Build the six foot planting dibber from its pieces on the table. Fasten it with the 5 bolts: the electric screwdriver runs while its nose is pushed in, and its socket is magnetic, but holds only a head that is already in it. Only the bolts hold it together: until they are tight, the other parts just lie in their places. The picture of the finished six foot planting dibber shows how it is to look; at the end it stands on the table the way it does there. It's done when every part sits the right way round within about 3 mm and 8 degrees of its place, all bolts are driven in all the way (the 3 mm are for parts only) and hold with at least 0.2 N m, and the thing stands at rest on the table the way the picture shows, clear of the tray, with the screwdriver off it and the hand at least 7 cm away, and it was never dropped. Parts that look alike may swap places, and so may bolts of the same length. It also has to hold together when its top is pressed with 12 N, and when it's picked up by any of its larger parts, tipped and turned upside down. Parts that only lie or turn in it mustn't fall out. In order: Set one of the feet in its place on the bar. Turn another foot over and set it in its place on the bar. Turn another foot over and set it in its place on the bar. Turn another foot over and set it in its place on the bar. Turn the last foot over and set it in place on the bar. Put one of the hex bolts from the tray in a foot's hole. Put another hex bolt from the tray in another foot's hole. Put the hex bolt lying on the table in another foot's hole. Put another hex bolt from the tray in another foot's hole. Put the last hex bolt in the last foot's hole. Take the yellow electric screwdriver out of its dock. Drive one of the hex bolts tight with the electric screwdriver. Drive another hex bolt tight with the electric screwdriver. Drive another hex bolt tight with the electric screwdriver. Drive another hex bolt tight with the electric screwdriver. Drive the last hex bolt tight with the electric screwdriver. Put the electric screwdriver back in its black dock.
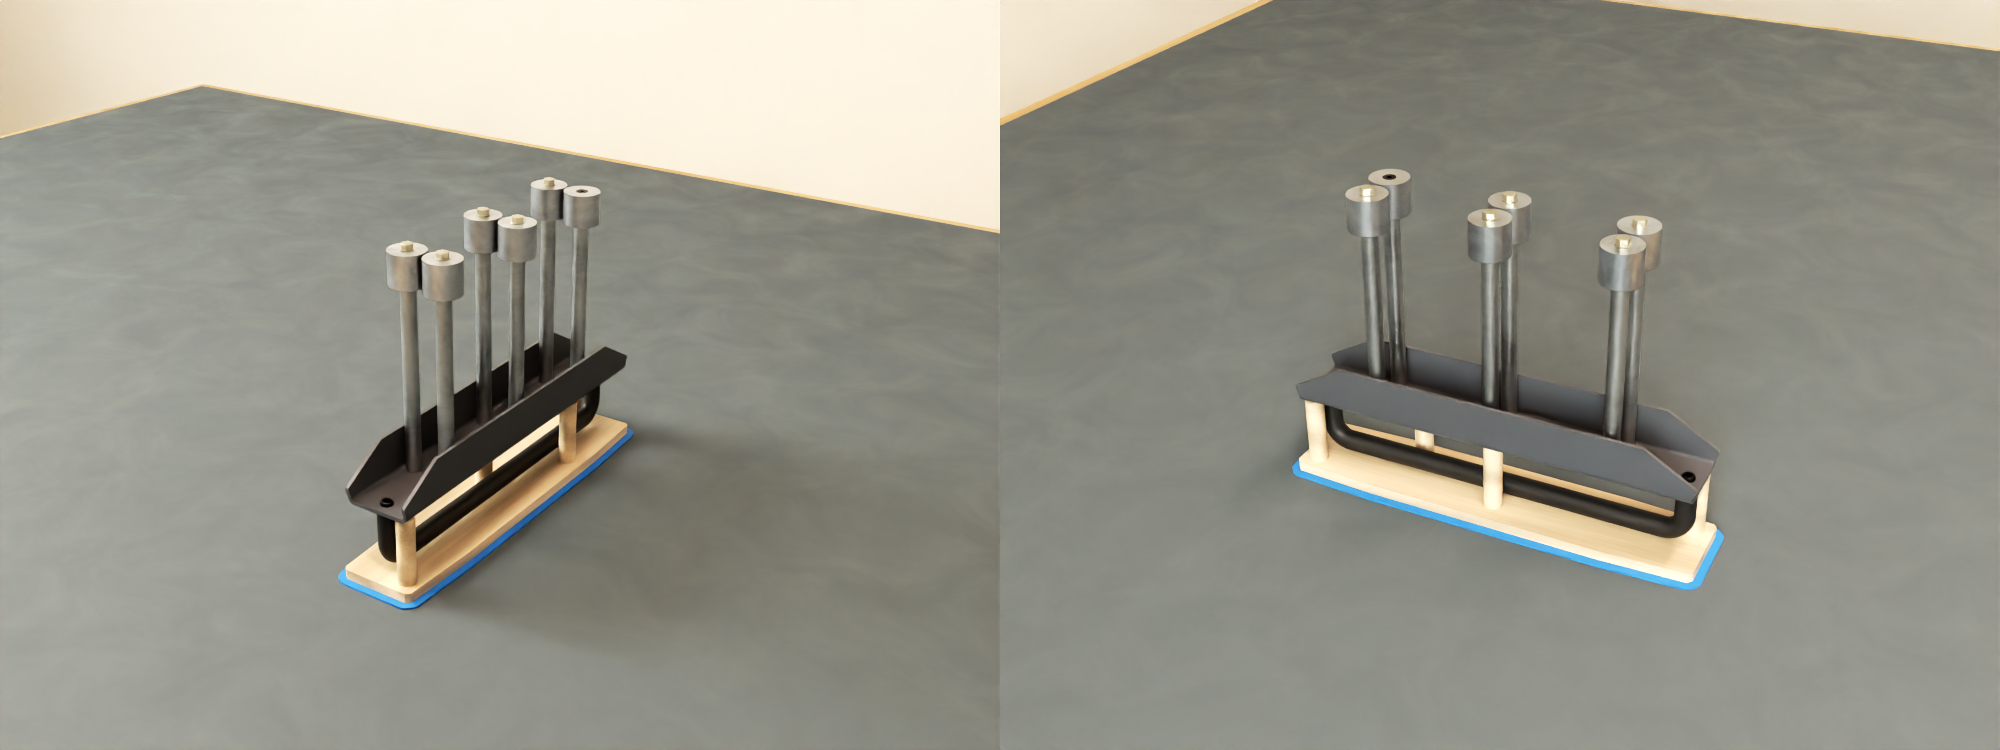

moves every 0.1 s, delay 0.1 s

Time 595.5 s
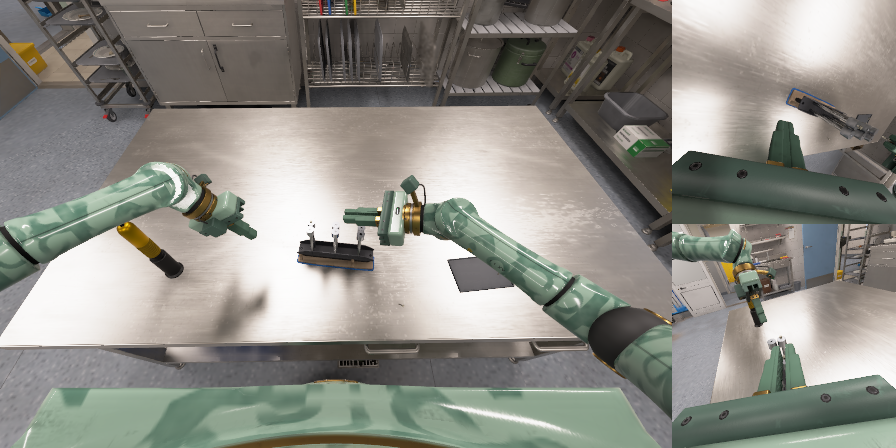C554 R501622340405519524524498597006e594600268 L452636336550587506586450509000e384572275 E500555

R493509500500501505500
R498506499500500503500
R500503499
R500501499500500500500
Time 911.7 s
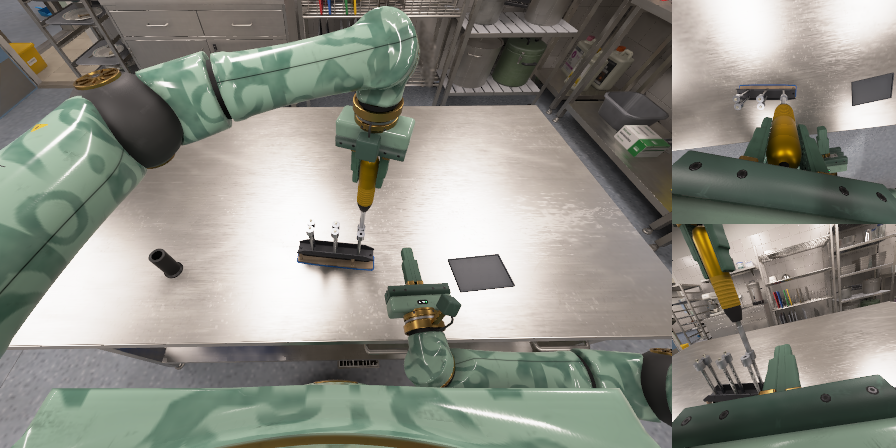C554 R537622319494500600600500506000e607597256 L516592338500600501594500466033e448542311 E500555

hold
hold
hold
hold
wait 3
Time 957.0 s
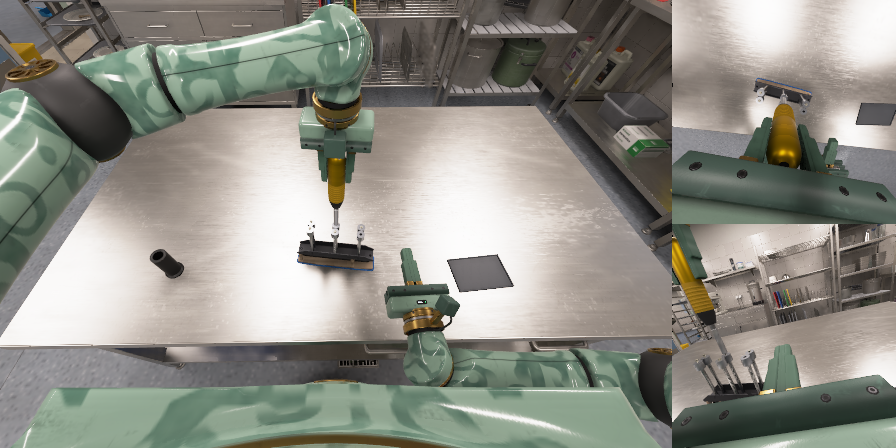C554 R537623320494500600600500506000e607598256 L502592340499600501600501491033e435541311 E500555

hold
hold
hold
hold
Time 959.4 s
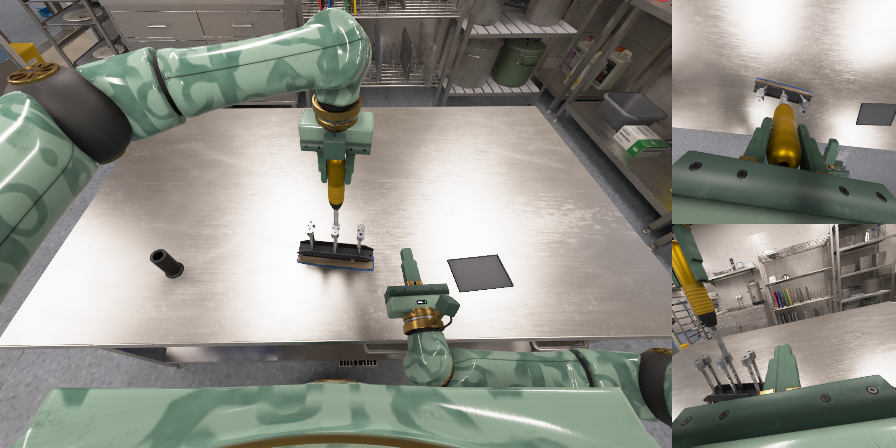C554 R537623320494500600600500506000e607598256 L501593340499600501600501491033e434541311 E500555

hold
hold
hold
hold
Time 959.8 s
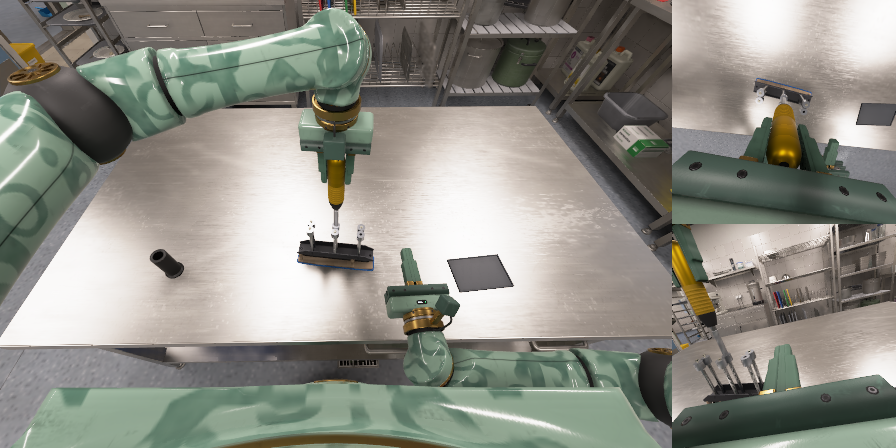C554 R537623320494500600600500506000e607598256 L501593340499600501600501491033e434541311 E500555

hold
L500504500
hold
hold
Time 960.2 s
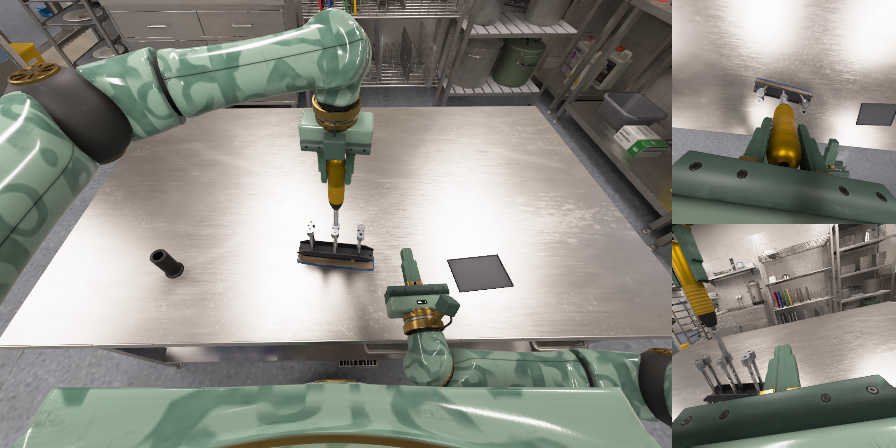C554 R537623320494500600600500506000e607598256 L502593340499600501600501491033e435541311 E500555

hold
L500503499500500500500
hold
hold
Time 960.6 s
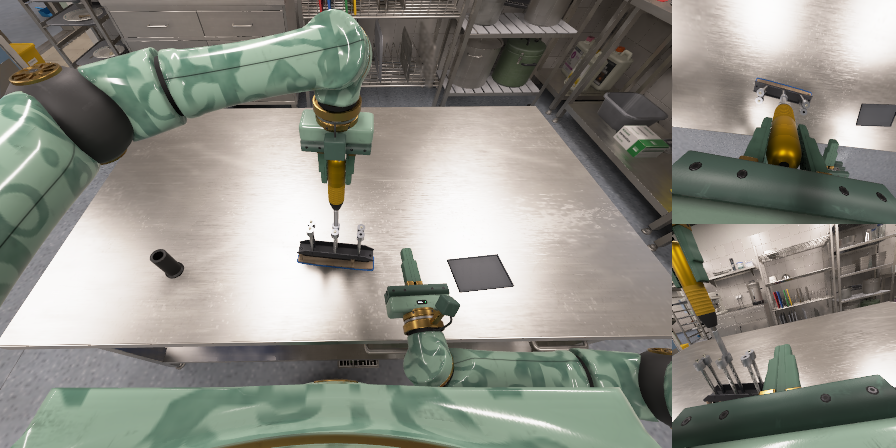C554 R537623320494500600600500506000e607598256 L502593340499600501600501492033e435541311 E500555

L500503500
hold
hold
hold
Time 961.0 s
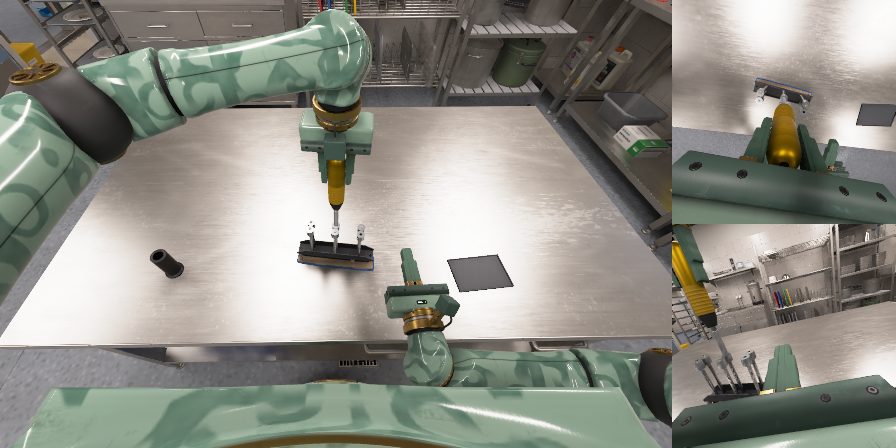C554 R537623320494500600600500506000e607598256 L502593340499600501600501492033e435541311 E500555

hold
hold
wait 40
L500501500
L500498500
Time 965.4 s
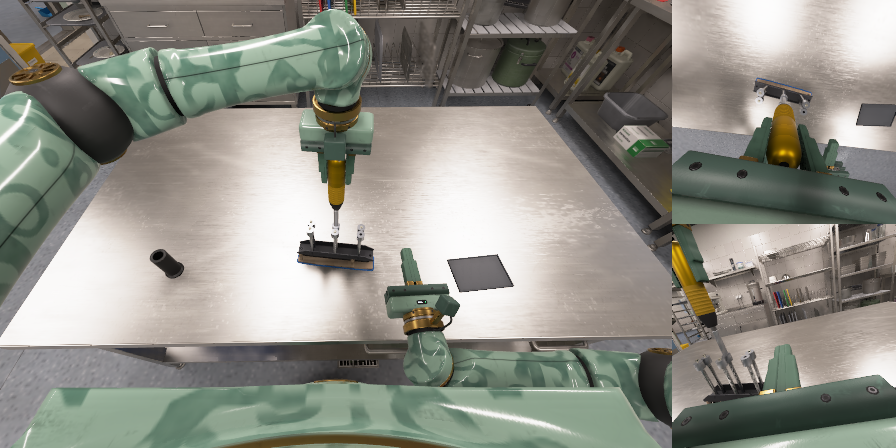C554 R537623320494500600600500506000e607598256 L502593340499600501600501492033e435541311 E500555

L498494501
L494489501500499500500
L486483501500497501500
L479482501501496501500
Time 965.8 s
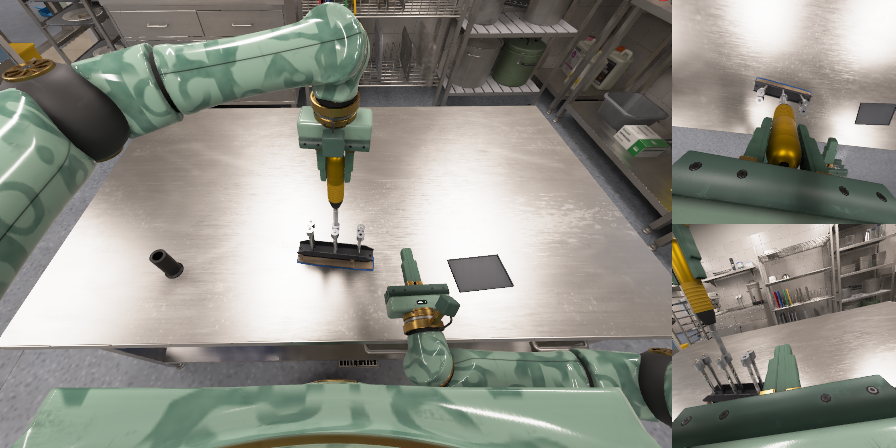C555 R537623319494500600600500506000e607597255 L500590340499600500600501493033e432538311 E500555

L476487502500495500500
L475494503500495500500e478500497
L479501503500496500500
L485505501500496500500
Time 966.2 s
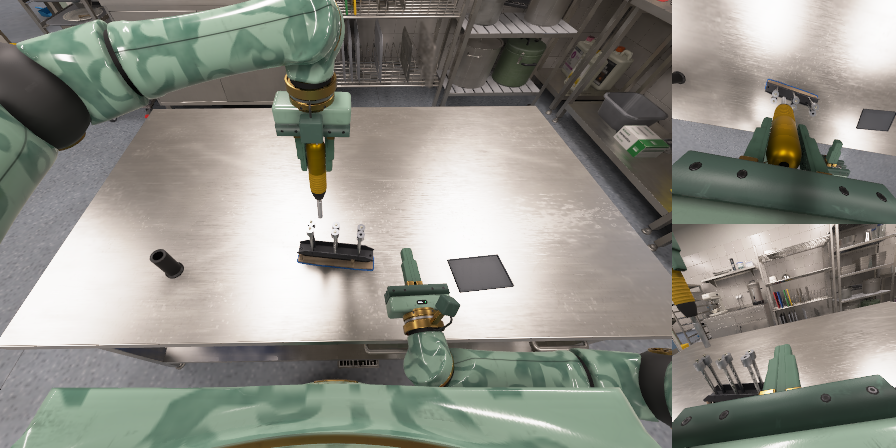C554 R537622319494500600600500506000e607598256 L490586341499600501600501499033e424537309 E500555

L492504500
L497505499
L499503500
L499502500
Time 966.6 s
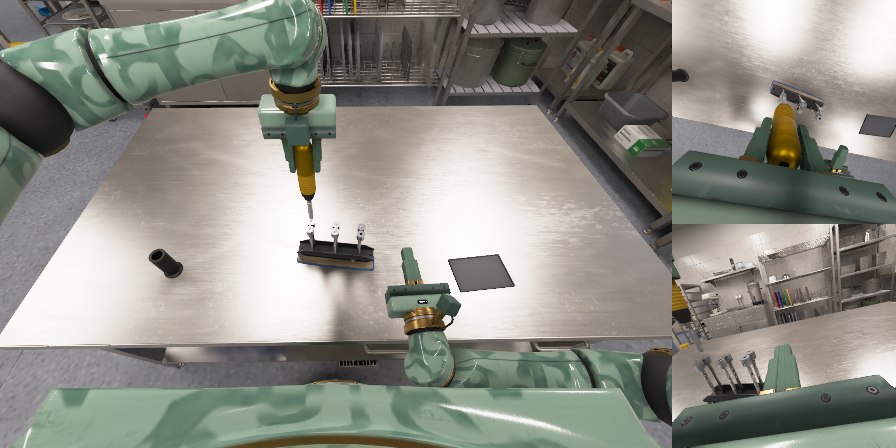C554 R537622319494500600600500506000e607597256 L487588342499600501600501502033e422538309 E500555

hold
L500500498
L500500499
hold
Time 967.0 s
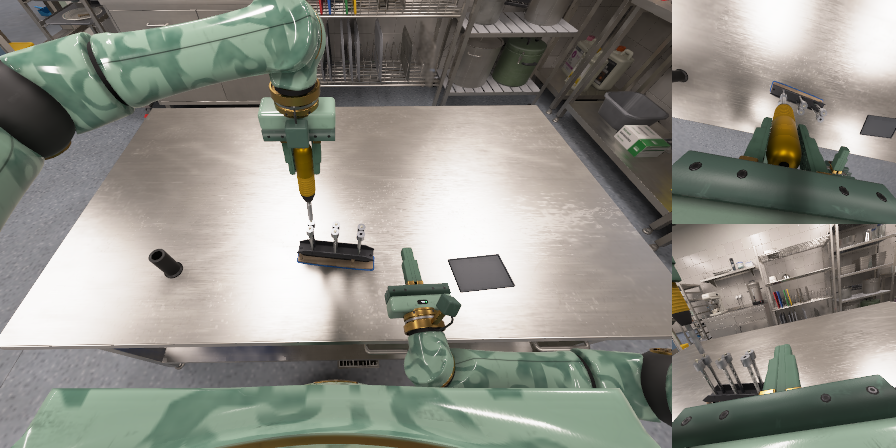C554 R537622319494500600600500506000e607597256 L487589342499600501600501502033e422538309 E500555

hold
L500498499
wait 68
L500499499500499500500
L499499500500496500500
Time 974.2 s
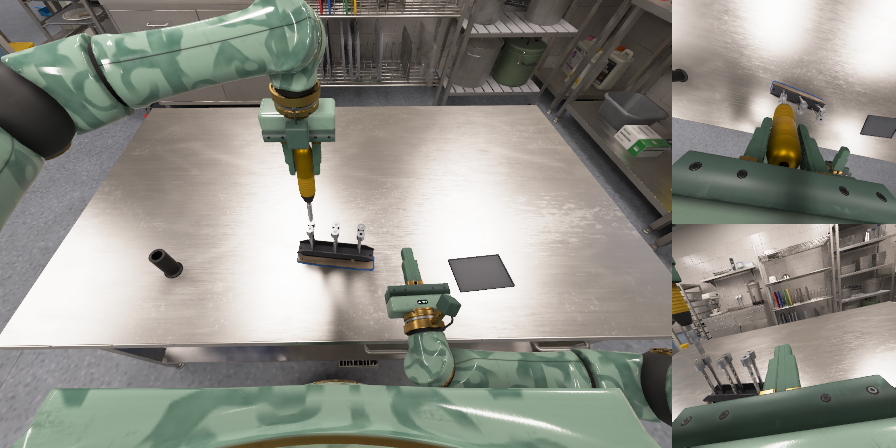C554 R537622319494500600600500506000e607597256 L487589341499600501600501503033e422538309 E500555

L498499500500494499500
L498500500
L499501499
L501501499
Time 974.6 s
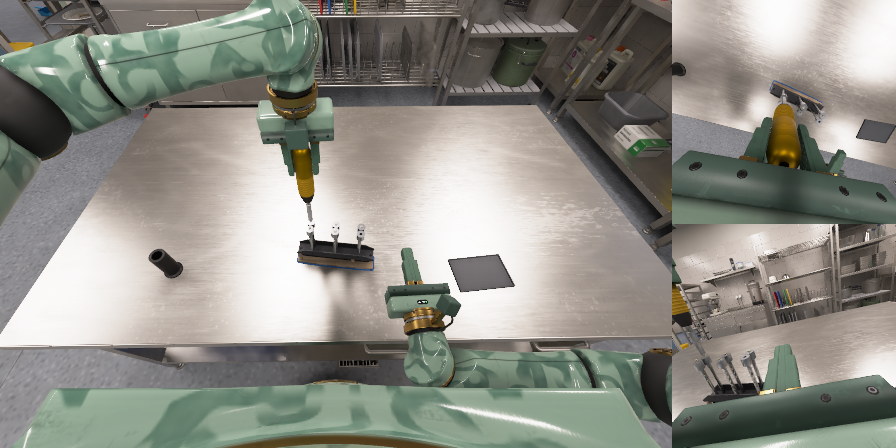C554 R537622319494500600600500506000e608597256 L486590342500600501600500508033e421538309 E500555

L501500500
L500501500
L499500499
hold
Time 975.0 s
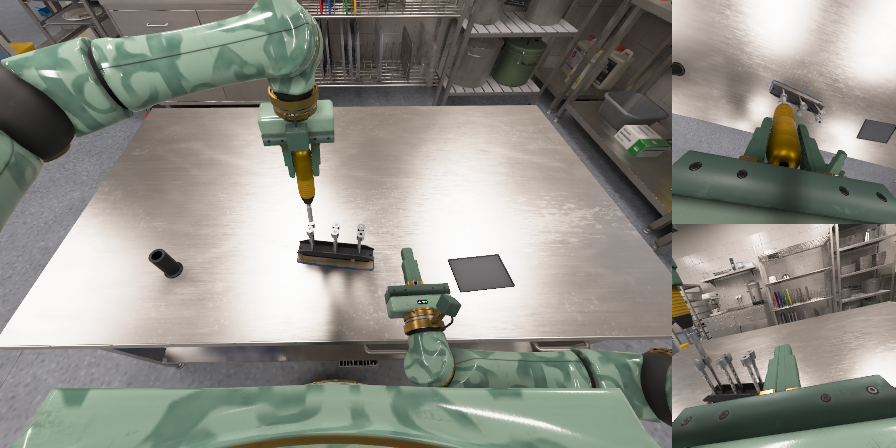C554 R537622319494500600600500506000e607597256 L486590342500600501600500508033e421539309 E500555

hold
hold
hold
hold
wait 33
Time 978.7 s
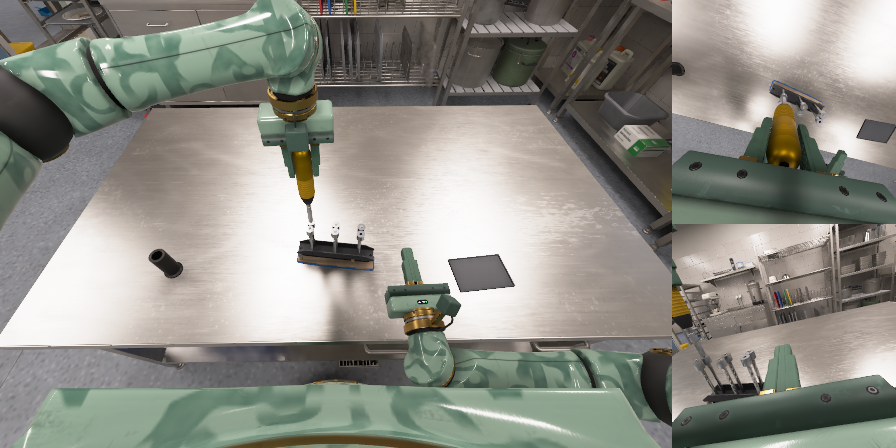C554 R537622319494500600600500506000e607597256 L486590342500600500600500508033e421539309 E500555

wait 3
L500499500
L500500500
hold
L500502500
L500503500
L500504500
hold
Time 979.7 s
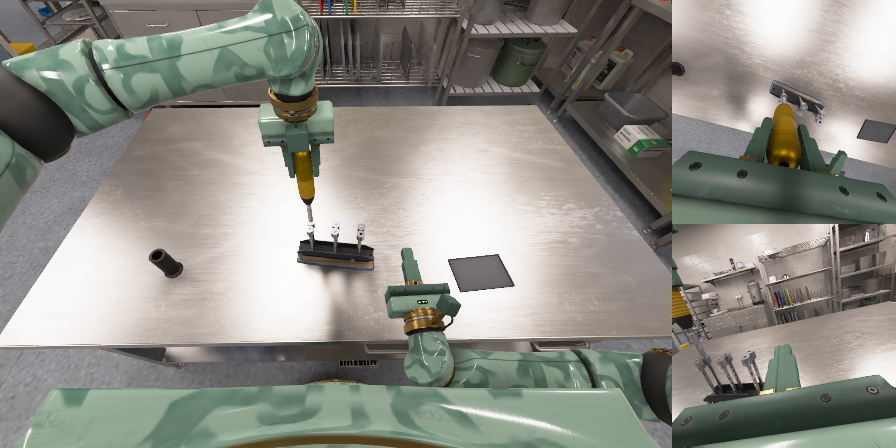C554 R537622319494500600600500506000e607597256 L487591342500600500600500508033e421539309 E500555

L500503500
L500503500
hold
hold
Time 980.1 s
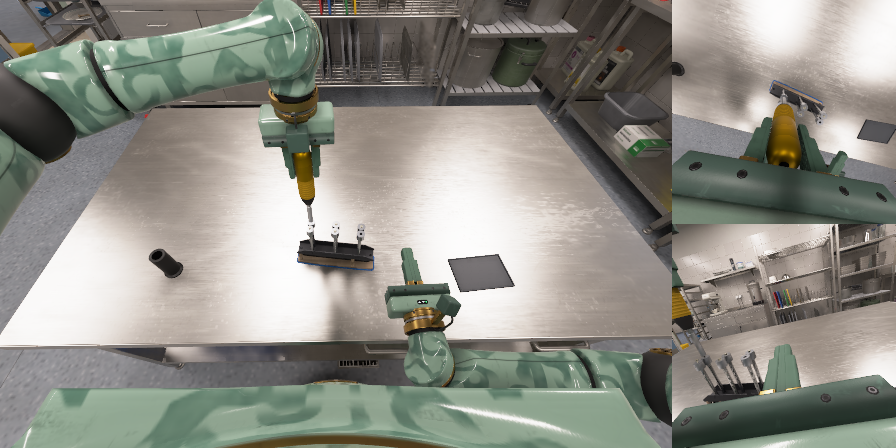C554 R537622319494500600600500506000e607597256 L487591342499600500600500508033e421539309 E500555

L500503500
hold
L500503500
hold
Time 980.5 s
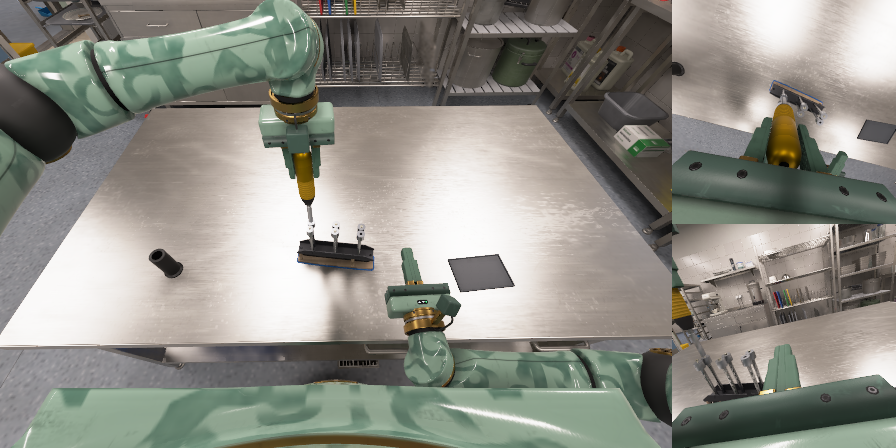C554 R537622319494500600600500506000e607597256 L487591342499600501600501508033e421539309 E500555

L500504500
hold
hold
hold
